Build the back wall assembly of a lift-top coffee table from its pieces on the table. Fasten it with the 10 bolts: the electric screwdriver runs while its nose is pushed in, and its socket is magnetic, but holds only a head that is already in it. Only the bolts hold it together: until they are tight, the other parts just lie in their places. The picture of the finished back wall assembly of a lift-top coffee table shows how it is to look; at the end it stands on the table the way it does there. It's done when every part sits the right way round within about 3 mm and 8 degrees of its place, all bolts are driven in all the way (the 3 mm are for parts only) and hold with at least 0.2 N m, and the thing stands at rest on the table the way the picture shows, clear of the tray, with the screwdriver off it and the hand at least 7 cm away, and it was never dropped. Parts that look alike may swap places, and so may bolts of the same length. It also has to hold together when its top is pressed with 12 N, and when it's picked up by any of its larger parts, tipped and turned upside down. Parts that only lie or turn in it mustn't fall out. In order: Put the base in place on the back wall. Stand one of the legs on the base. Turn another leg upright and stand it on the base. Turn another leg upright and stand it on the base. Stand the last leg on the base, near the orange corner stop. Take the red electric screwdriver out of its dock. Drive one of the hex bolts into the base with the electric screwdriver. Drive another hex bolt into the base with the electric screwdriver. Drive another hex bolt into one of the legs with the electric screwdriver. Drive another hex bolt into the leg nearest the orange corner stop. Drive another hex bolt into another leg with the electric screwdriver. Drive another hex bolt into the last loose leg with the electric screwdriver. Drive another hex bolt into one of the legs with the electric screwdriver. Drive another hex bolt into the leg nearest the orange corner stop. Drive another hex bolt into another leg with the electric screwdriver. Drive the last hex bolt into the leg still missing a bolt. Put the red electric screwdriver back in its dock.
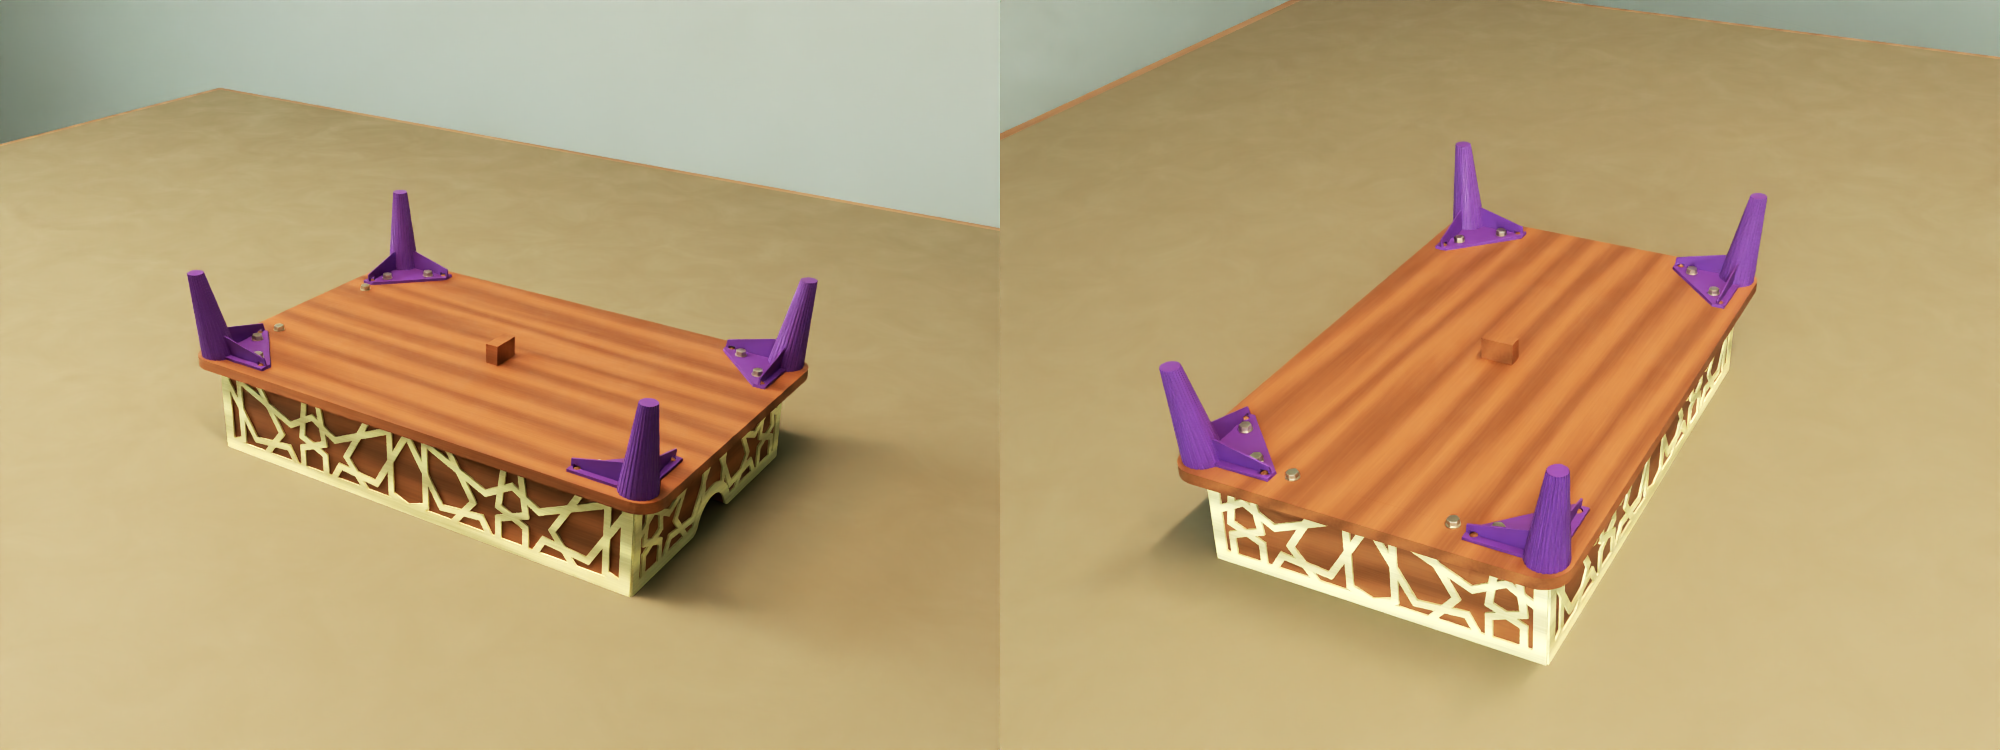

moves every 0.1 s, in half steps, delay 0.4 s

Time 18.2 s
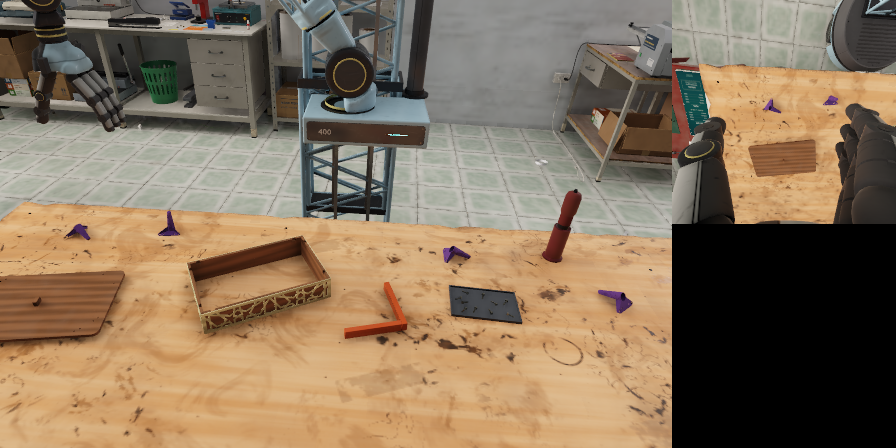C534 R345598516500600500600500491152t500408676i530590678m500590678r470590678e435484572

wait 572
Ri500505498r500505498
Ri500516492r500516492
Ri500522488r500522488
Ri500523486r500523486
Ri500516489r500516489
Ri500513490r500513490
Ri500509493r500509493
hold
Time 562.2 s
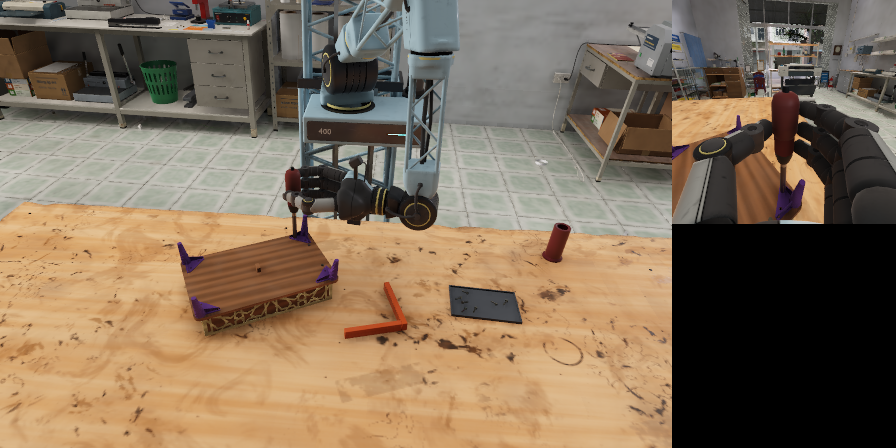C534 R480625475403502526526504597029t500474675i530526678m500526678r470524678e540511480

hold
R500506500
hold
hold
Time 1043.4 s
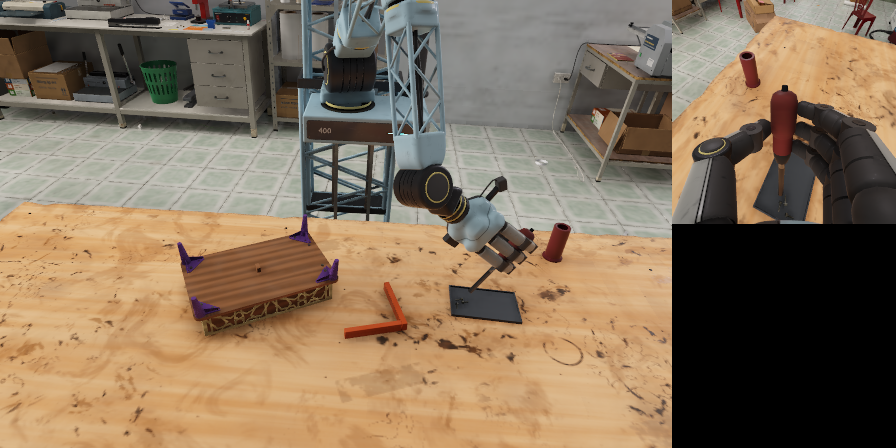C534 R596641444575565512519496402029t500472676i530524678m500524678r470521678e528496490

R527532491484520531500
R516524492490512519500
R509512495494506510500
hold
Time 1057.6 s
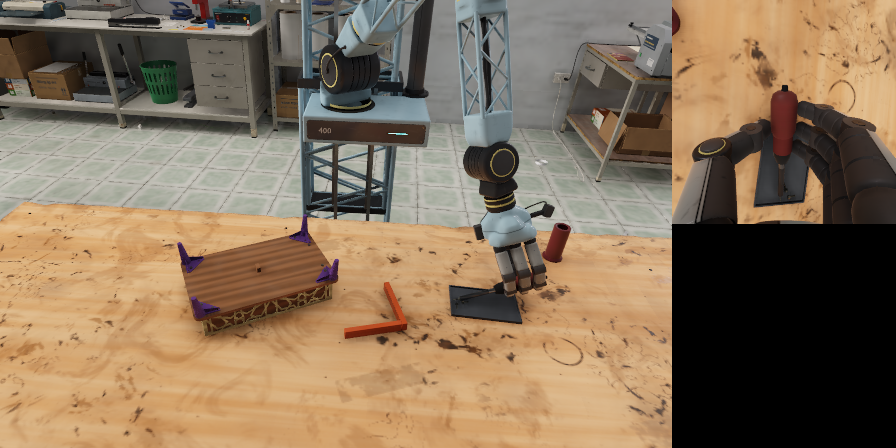C534 R603659439534590474494475403028t500472676i530524678m500524678r470521677e555493503

R496500500
hold
hold
R498496501
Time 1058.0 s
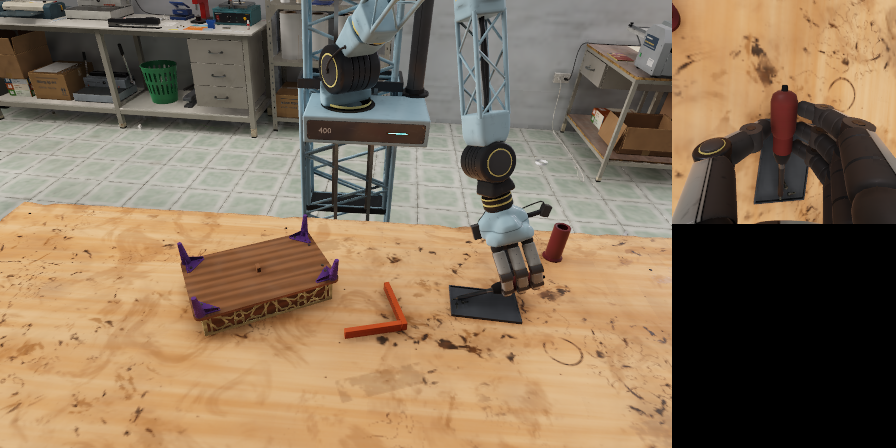C534 R601659439534590474494475403028t500472676i530524678m500524678r470521677e555493503

R500492500
R502486499
R504476500
R507468501
R505470502
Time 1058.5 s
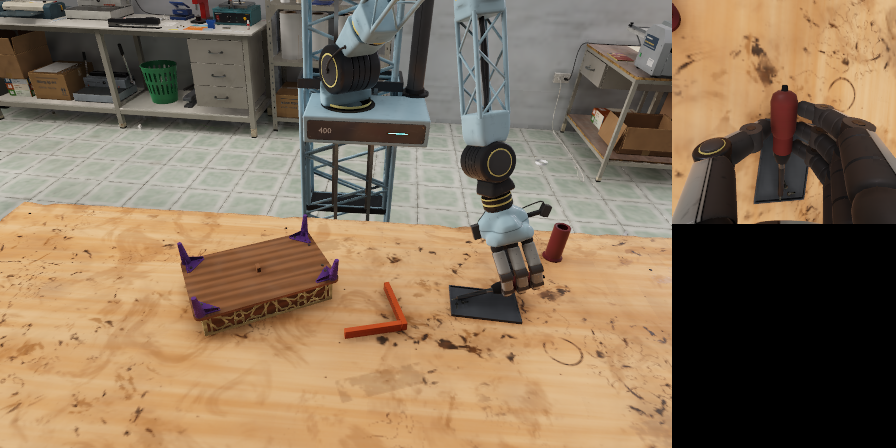C534 R601659439534590474494475403028t500472676i530523678m500524678r470521677e555493503

R503480501
R500490500
hold
hold
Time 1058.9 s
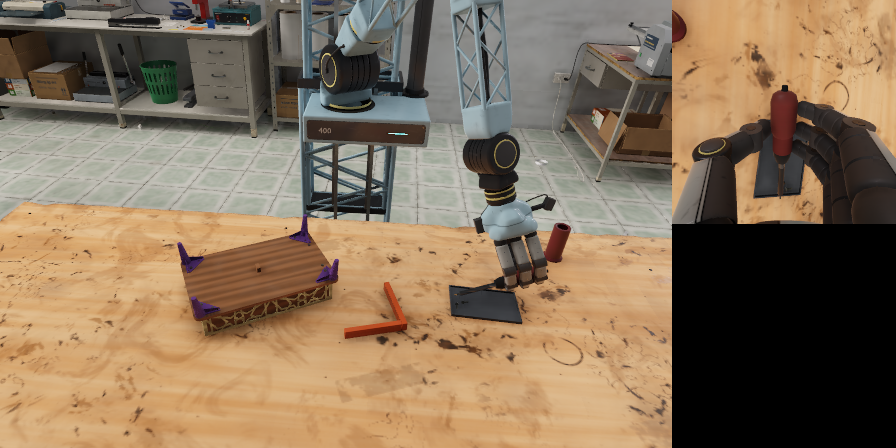C534 R602654439534590474494475403028t500472676i530523678m500524678r470521677e552490504

hold
hold
hold
hold
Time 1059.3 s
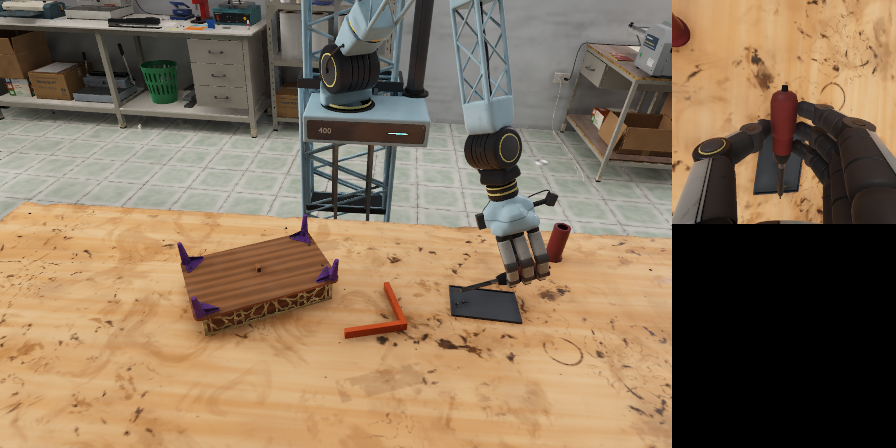C534 R602652439534590474494475403028t500472676i530523678m500524678r470521677e551489506

hold
hold
hold
hold
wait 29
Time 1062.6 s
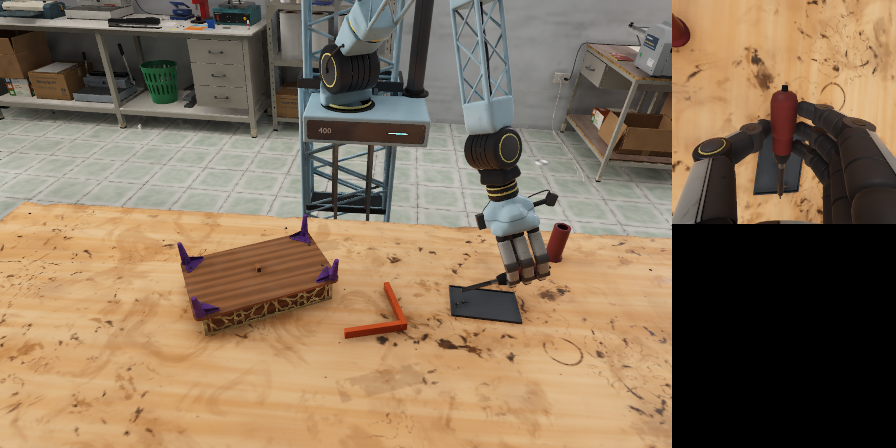C534 R602652439534590474494475403028t500472676i530523678m500524678r470521677e551489506

hold
hold
hold
hold
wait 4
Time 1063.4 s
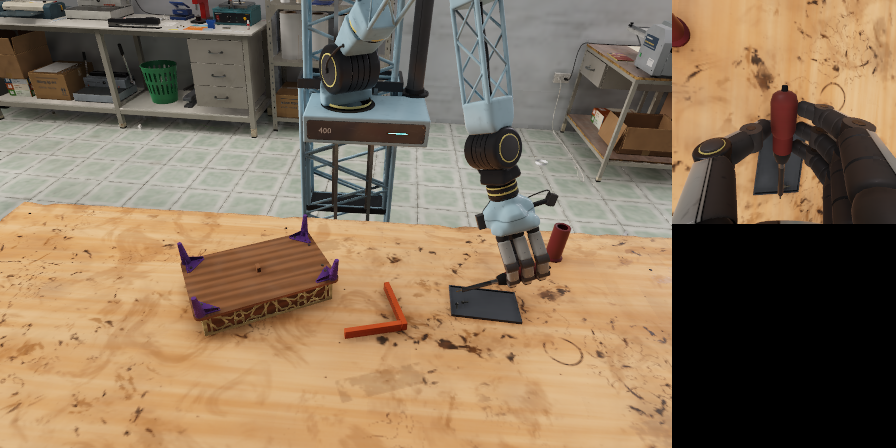C534 R602652439534590474494475403028t500472676i530523678m500524678r470521677e551489506

hold
hold
hold
hold
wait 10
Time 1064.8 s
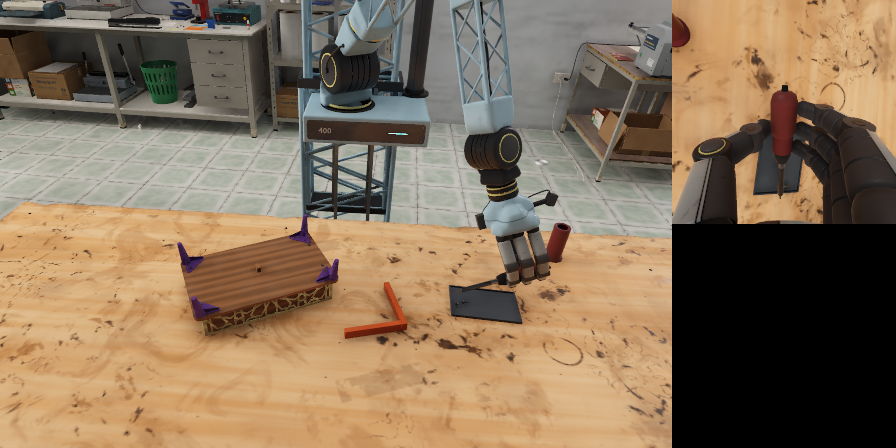C534 R602652439534590474494475403028t500472676i530523678m500524678r470521677e551489506

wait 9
R500494500
R501486502
R501470502
R499452503
R494432501499502498500
R484412499498502492500
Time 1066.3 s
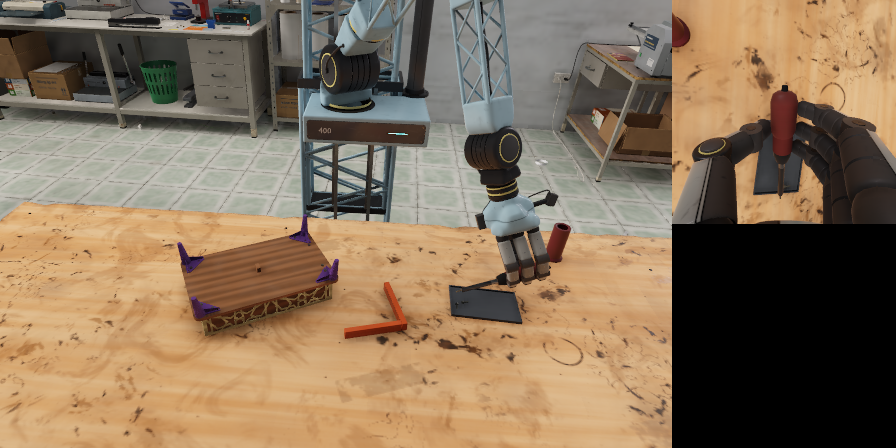C534 R602652439534590474494475403028t500472676i530523678m500524678r470521677e551489506

R471402497498504488500
R458398497498504483500
R452402498498506479500
R441406499497506477500e427458554
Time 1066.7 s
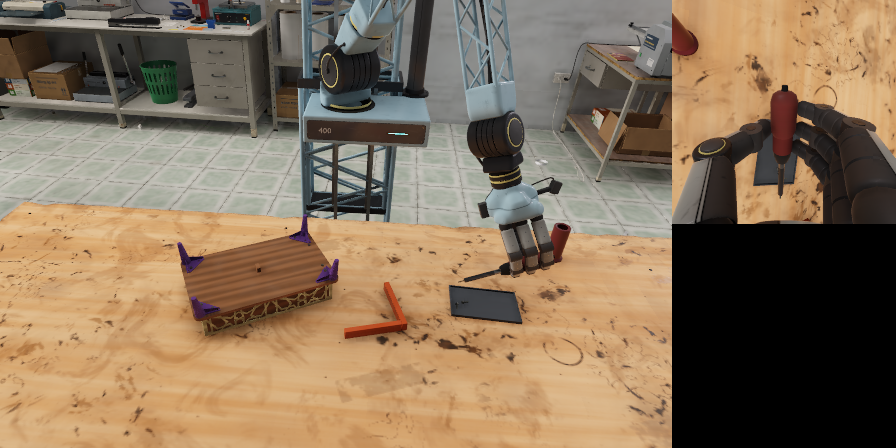C534 R602643439535590474493475404028t500472676i530523678m500524678r470521677e551483514

R431412498498506474500
R424418497497506472500
R415426497496506471500
R410432497496508471500
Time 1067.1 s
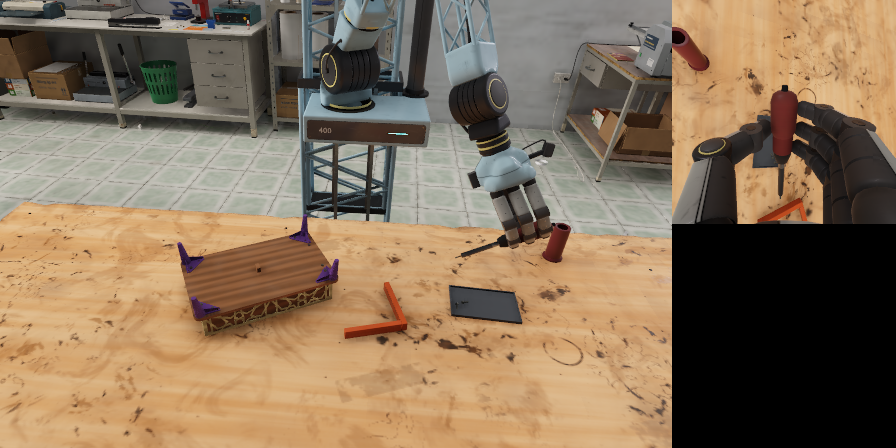C534 R595623439544585471487474404028t500472676i530523678m500524678r470521677e538473525

R407440499498508470500
R402446497497508468500
R399454497494508467500
R395462498494508467500
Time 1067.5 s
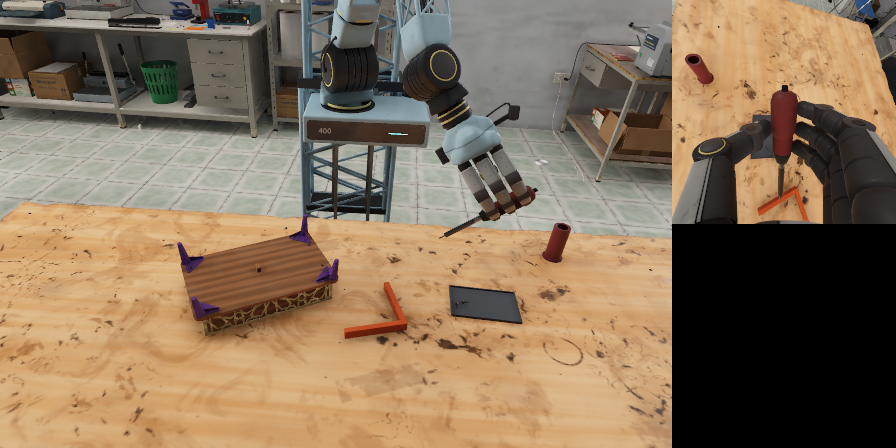C534 R580606438558574466478474406028t500472676i530523678m500524678r470521677e525466535

R395470498497508468500
R391478499497508468500
R390486501496506466500e462522445
R388494502496508466500
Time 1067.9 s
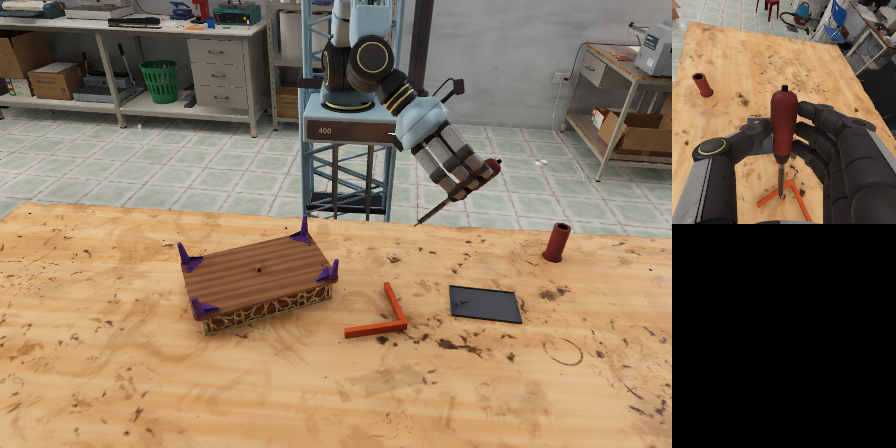C534 R561594438570559460467478408028t500472676i530523678m500524678r470521677e515464539

R388504502496508466500
R389514504496508466500
R392526505496508466500
R395536506495508469500
